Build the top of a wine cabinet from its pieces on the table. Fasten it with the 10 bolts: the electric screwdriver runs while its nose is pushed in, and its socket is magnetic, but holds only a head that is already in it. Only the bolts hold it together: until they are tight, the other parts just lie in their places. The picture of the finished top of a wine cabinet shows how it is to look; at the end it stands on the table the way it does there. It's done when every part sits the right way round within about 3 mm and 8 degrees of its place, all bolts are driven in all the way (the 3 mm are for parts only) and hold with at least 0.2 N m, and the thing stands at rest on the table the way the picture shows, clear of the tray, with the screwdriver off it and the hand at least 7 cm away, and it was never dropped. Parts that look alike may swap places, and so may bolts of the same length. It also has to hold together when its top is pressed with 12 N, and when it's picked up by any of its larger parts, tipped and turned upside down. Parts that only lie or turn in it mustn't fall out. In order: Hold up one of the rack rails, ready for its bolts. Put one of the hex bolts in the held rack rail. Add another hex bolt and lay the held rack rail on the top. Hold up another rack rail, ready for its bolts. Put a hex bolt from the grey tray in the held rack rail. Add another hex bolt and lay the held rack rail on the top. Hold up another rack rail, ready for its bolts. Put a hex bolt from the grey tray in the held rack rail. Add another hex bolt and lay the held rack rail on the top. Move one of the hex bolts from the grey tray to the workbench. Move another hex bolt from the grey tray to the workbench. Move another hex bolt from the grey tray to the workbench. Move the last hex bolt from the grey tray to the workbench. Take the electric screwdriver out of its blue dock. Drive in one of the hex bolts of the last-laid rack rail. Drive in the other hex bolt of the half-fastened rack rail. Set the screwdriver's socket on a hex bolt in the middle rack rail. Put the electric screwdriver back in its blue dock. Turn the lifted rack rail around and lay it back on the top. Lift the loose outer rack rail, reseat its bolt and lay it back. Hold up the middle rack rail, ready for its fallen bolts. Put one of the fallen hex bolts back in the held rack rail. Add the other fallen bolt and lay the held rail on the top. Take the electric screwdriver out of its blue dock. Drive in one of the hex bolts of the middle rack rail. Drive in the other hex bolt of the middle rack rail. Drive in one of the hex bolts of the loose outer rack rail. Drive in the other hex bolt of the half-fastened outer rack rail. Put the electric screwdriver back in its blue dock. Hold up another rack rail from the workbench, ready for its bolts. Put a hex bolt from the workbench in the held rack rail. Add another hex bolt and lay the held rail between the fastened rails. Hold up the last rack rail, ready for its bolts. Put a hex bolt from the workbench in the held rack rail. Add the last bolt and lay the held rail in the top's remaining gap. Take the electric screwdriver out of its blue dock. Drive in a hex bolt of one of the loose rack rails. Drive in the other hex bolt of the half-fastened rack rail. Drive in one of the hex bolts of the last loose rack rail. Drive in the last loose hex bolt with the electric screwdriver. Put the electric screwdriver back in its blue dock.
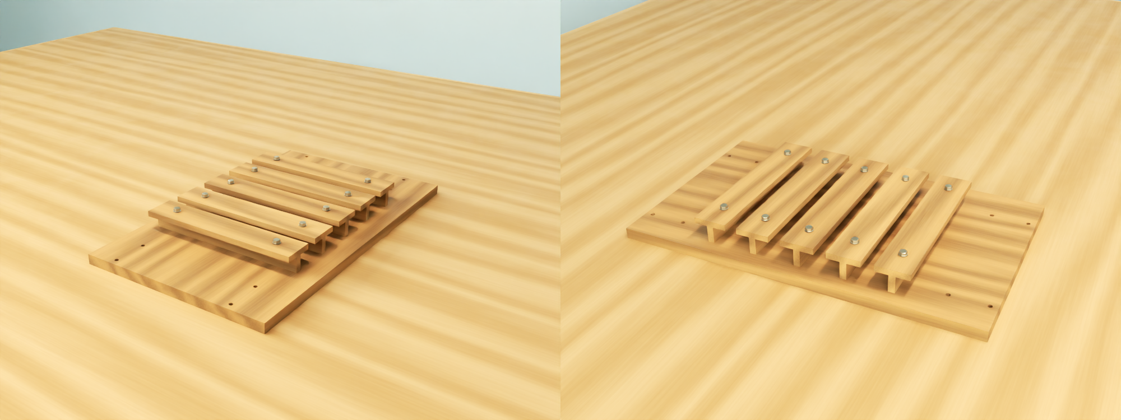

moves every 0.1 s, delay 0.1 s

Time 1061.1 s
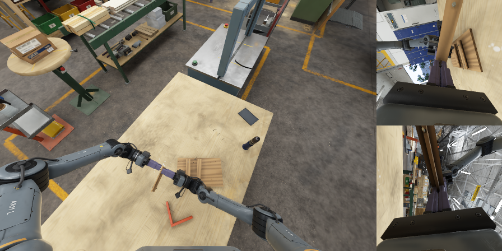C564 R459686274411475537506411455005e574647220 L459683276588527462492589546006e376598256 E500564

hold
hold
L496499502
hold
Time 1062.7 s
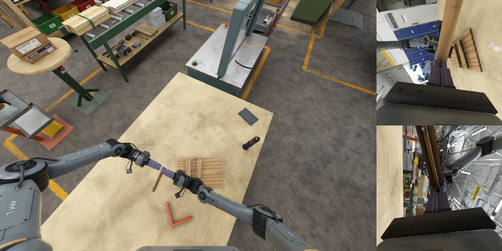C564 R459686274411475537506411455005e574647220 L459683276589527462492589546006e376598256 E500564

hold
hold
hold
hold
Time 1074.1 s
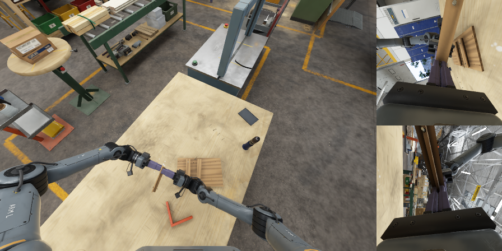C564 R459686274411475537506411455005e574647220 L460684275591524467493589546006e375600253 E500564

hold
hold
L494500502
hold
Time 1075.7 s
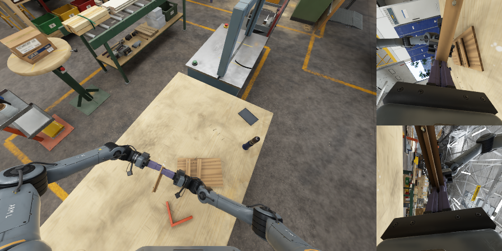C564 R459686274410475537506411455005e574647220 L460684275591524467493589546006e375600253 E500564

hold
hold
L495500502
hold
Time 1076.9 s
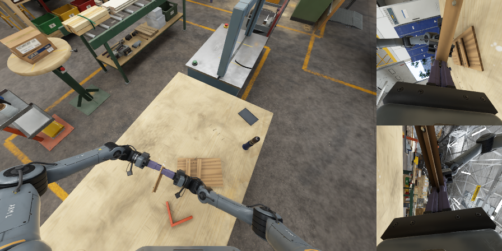C564 R459686274410475537506411455005e574647220 L459683276591524467493589546006e375599253 E500564

hold
hold
hold
hold
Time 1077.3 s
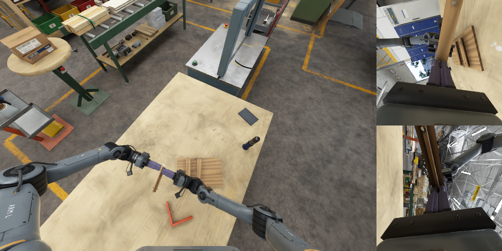C564 R459686274411475537506411455005e574647220 L459683276591524467493589546006e375599252 E500564

hold
hold
hold
hold
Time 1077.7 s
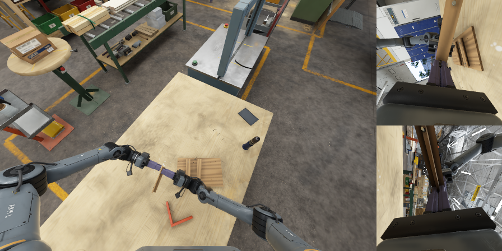C564 R459686274410475537506411455005e574647220 L459683276591524467493589546006e375599252 E500564

hold
hold
hold
hold
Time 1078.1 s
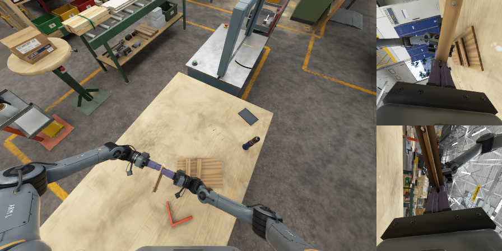C564 R459686274410475537506411455005e574647220 L459683276591524467493589546006e375599252 E500564

hold
hold
hold
hold
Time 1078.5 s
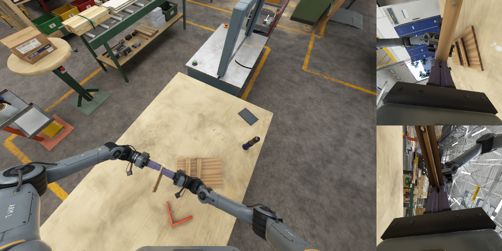C564 R459686274410475537506411455005e574647220 L459683276591524467493589546006e375599253 E500564

L495501502
hold
L494500502
R504501500500500501500
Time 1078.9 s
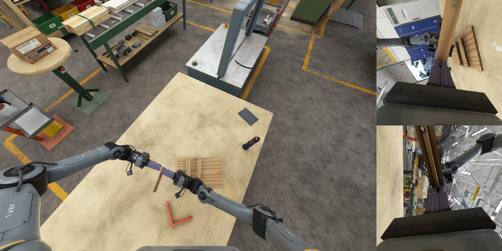C564 R459687274410476537506411455005e574647220 L459684276591524467493589546006e375599253 E500564

hold
hold
hold
hold
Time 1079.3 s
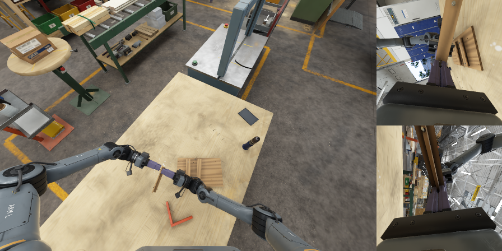C564 R459686274410475537506411455005e573647220 L459683276591524467493589546006e375599253 E500564

hold
hold
hold
hold
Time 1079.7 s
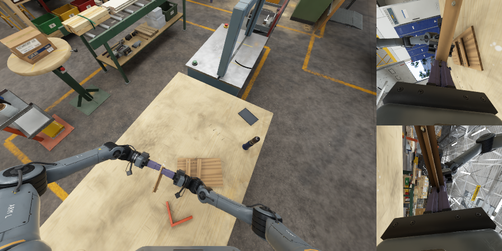C564 R459686274410475537506411455005e573647220 L459683276591524467493589546006e375599253 E500564

hold
hold
hold
hold
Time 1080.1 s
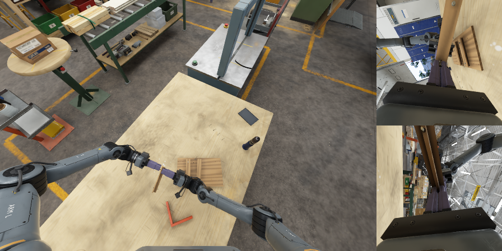C564 R459686274410475537506411455005e573647220 L459683276591524467493589546006e375599253 E500564

hold
hold
hold
hold
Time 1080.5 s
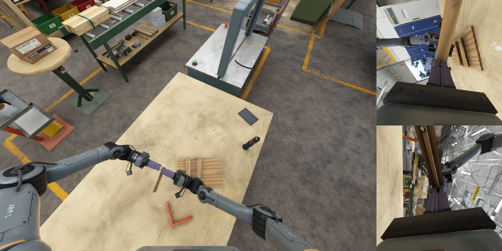C564 R459687274410475537506411455005e574647220 L459683276591524467493589546006e375599253 E500564

hold
L495500501
hold
hold
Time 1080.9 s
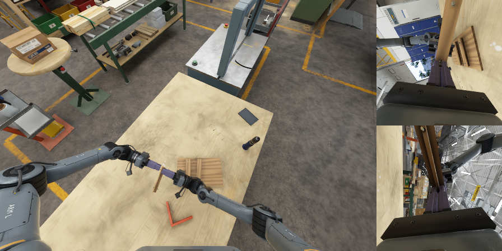C564 R459686274410475537506411455005e573647220 L459683276591524467493589546006e375599252 E500564

L495500502
hold
hold
hold
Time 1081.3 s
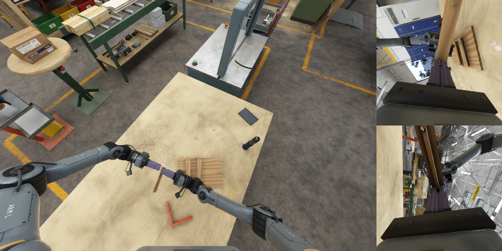C564 R459686274410475537506411455005e573647220 L459683276591524467493589546006e375599253 E500564

hold
hold
hold
hold
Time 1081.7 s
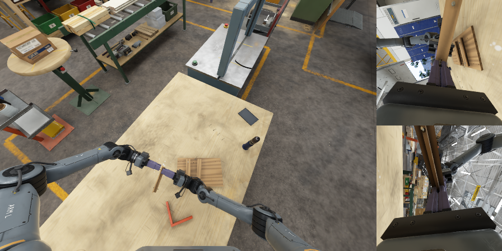C564 R459686274410475537506411455005e573647220 L459683276591524467493589546006e375599253 E500564

L495501501
hold
L495500501
hold
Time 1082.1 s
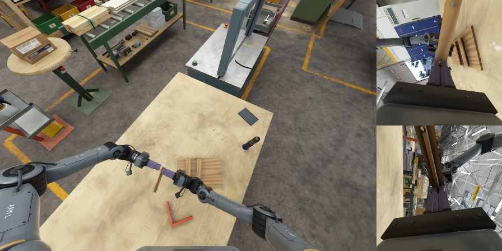C564 R459687274410475537506411455005e573647220 L459683276591524467493589546006e375599252 E500564

hold
hold
hold
hold
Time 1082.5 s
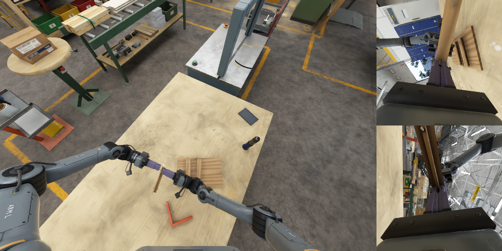C564 R459686274410475537506411455005e573647220 L459683276591524467493589546006e375599252 E500564

hold
hold
hold
hold
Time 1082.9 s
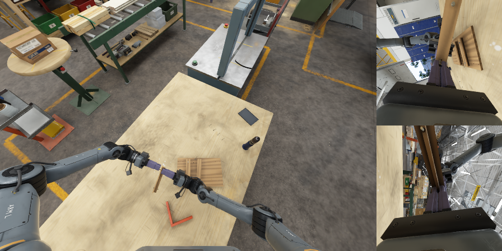C564 R459686274410475537506411455005e573647220 L458683276591524467493589546006e375599253 E500564

hold
L495500501
hold
hold
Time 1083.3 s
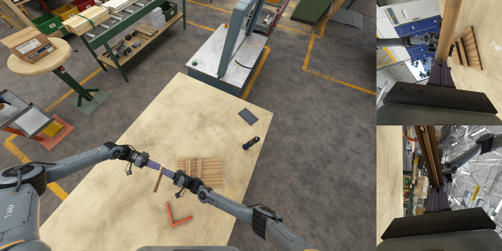C564 R459686274410475537506411455005e573647220 L458683276591524467493589546006e375599252 E500564

L495500502
hold
hold
hold
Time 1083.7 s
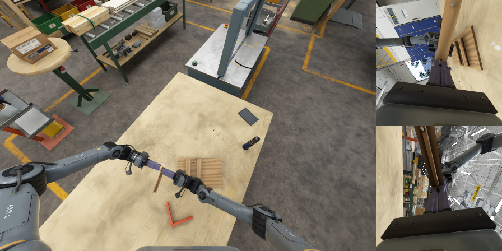C564 R459686274410475537506411455005e573647220 L458683276591524467493589546006e375599253 E500564

hold
L495501501
hold
L495500501
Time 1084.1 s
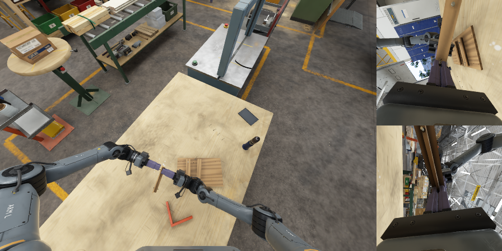C564 R459687274410475537506411455005e573647220 L458683276591524467493589546006e375599253 E500564

hold
hold
hold
hold
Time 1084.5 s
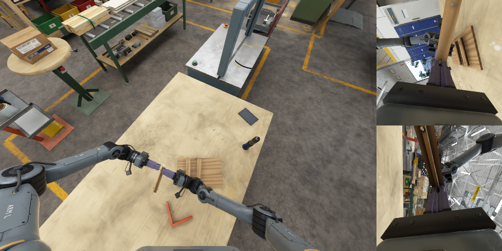C564 R459686274410475537506411455005e573647220 L458683276591524467493589546006e375599252 E500564

hold
hold
hold
hold
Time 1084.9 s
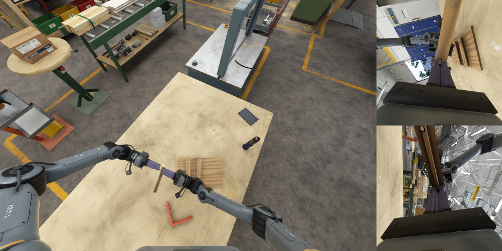C564 R459686274410475537506411455005e573647220 L458683276591524467493589546006e374599252 E500564

hold
hold
hold
L495500501
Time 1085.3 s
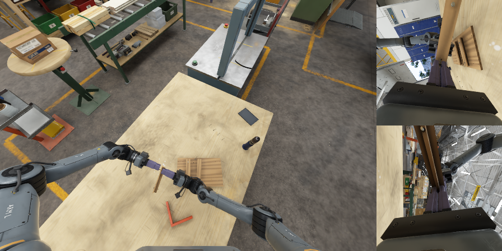C564 R459686274410475537506411455005e574647220 L458683276591524467493589546006e375599253 E500564

hold
hold
L495501501
hold
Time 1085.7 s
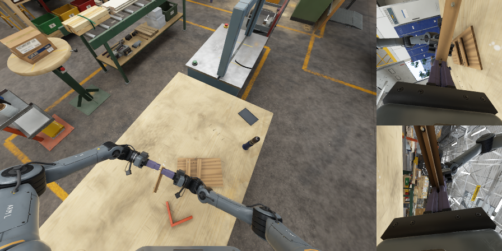C564 R459686274410475537506411455005e573647220 L458683276591524467493589546006e374599252 E500564

L495500501
hold
hold
hold
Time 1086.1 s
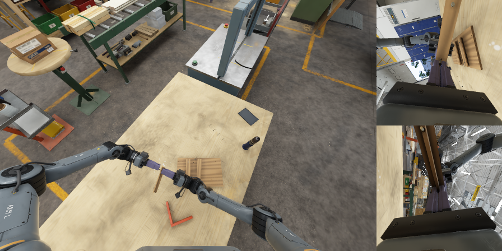C564 R459686274410475537506411455005e573647220 L458683276591524467493589546006e374599252 E500564

hold
hold
L495501501500500501514
L495501501500500501509
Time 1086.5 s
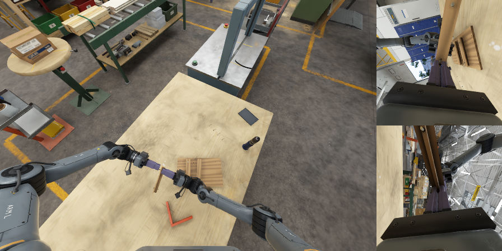C564 R459686274410475537506411455005e573647220 L458683276591524467493589546006e374599252 E500564

hold
hold
hold
hold
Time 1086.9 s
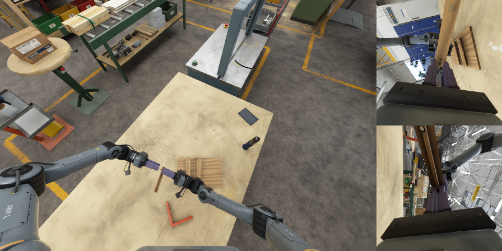C564 R460687274411475537506411455005e574647220 L456683277591525467492589546018e374598252 E500564

hold
hold
hold
hold
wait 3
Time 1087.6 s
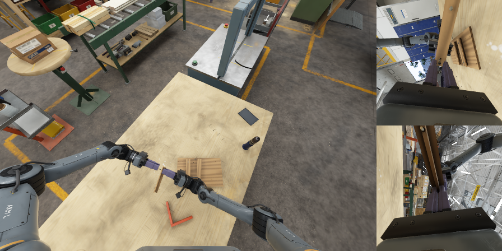C564 R460687274411475537506411455005e574647220 L456683277591525467492589546015e374598253 E500564

hold
hold
hold
hold
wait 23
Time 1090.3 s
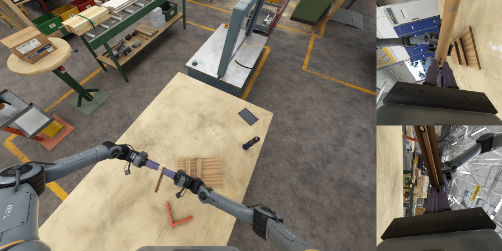C564 R460687274411475537506411455005e574647220 L456683277591525467492589546015e374598253 E500564

hold
hold
hold
hold
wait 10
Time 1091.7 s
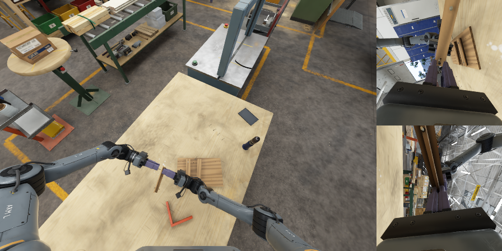C564 R460687274411475537506411455005e574647220 L456683277591525467492589546015e374598253 E500564

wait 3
L501500500
L503500500500499499500
L505501498500497499500
L506502497500496499500
L507502497501496498500
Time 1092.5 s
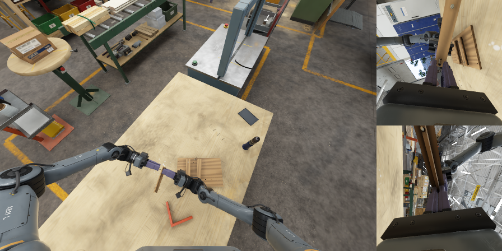C564 R460687274411475537506411455005e574647220 L458684276592524470492589546015e373600250 E500564

L507501498501496498500
L505501498500497499500
L501501499500498500500
R500500500 L500500500
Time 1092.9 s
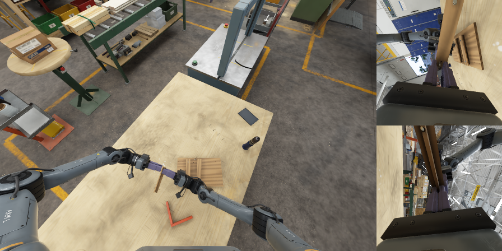C564 R460687274411475537506411455005e574647220 L460684275594522474491588546015e373602247 E500564

hold
hold
L500500501500500500485
hold
L500500500
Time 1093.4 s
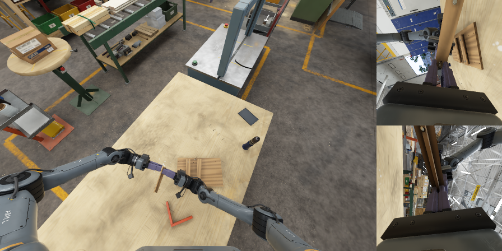C564 R460687274411475537506411455005e574647220 L460684275594522475491588546010e372602247 E500564

hold
hold
hold
hold
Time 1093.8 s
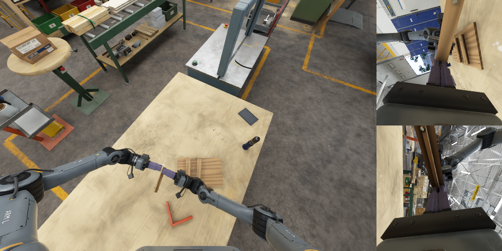C564 R460687274411475537506411455005e574647220 L460684275594522475491588546006e372602247 E500564

hold
hold
hold
L499500500
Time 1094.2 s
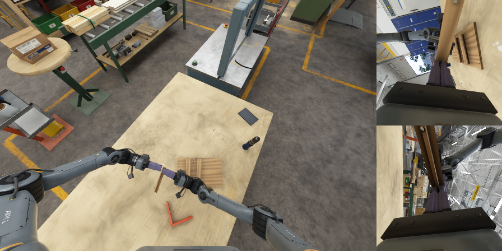C564 R460687274411475537506411455005e574647220 L460684275594522475491588546006e372602247 E500564

L497499500
L496499501
L495499502
L494499502
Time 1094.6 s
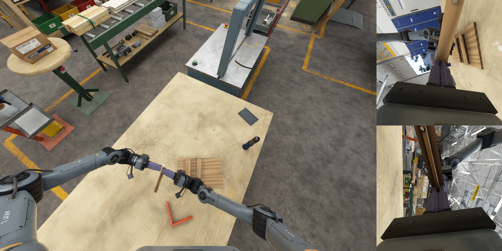C564 R459686274411475537506411455005e574647220 L460684275594522475492589546006e372601247 E500564

L493500502
hold
hold
L495500502
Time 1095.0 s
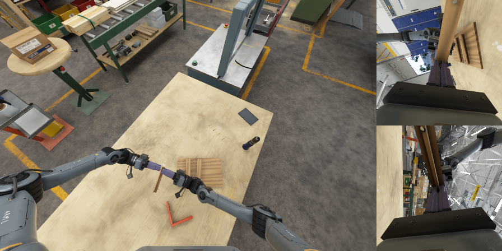C564 R459686274411475537506411455005e573647220 L459684276594522475492589546006e372601247 E500564

hold
hold
hold
L494500502
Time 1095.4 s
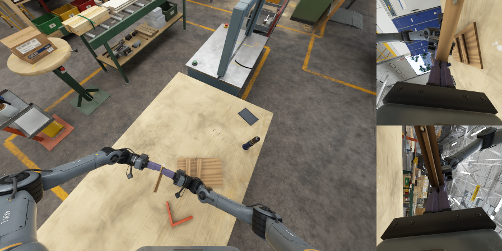C564 R459686274411475537506411455005e573647220 L459684276594522475492589546006e372601247 E500564

hold
L494500502
L494500502
hold
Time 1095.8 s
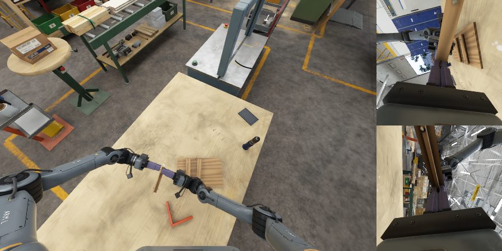C564 R459686274411475537506411455005e573647220 L459683276594522475492589546006e372601247 E500564

L494500502
hold
L494500502
hold
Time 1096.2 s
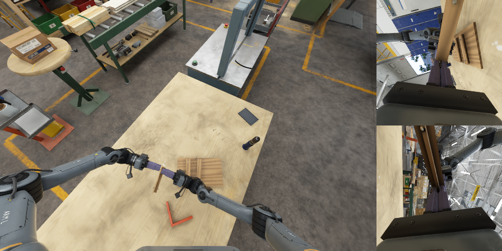C564 R459686274411475537506411455005e573647220 L459683276594522475492589546006e372601247 E500564

hold
hold
L494500502
hold
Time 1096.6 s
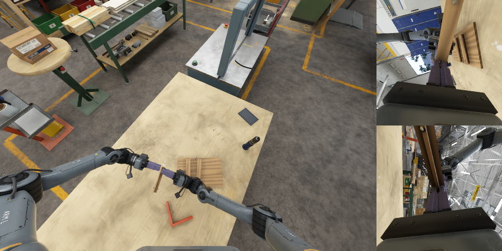C564 R459686274410475537506411455005e573647220 L459683276594522475492589546006e372601247 E500564

L494500502
L493500502
hold
hold
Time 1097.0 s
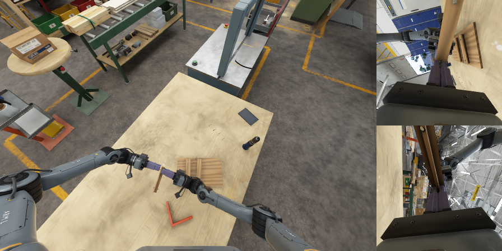C564 R458686274410475537506411455005e573647220 L458683276594522475492589546006e372601247 E500564

hold
hold
hold
hold
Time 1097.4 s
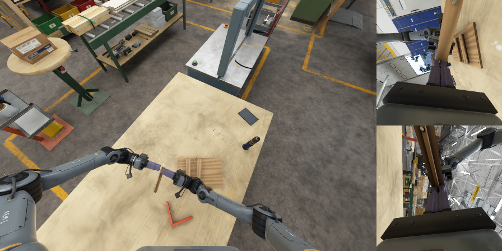C564 R459686274411475537506411455005e573647220 L458683276594522475492589546006e372601247 E500564

hold
hold
hold
hold
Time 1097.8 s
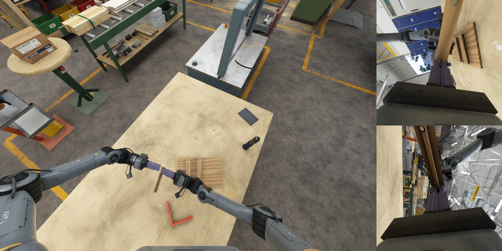C564 R459686274410475537506411455005e573647220 L458683276594522475492589546006e372601247 E500564

hold
hold
L494500501
hold
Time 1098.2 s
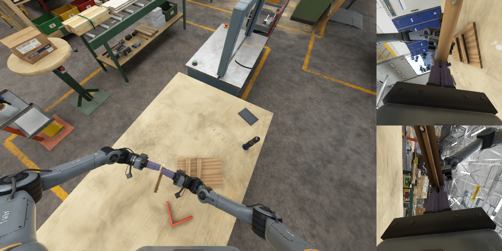C564 R459686274411475537506411455005e573647220 L458683276594522475492589546006e372601247 E500564

hold
hold
hold
hold
